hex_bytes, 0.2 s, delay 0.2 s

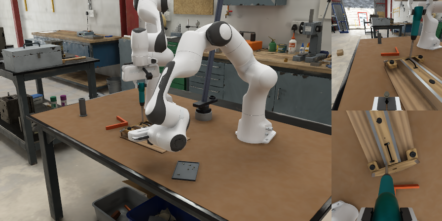R -132 427 1643, 0 100 0, -86 0 -50, 35. L -100 551 1344, -50 15 85, 86 0 50, 2. Camera 686, 0 33 95, 100 1 0

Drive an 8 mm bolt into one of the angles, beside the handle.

801800837800800800FF48008007FF800800800FFF
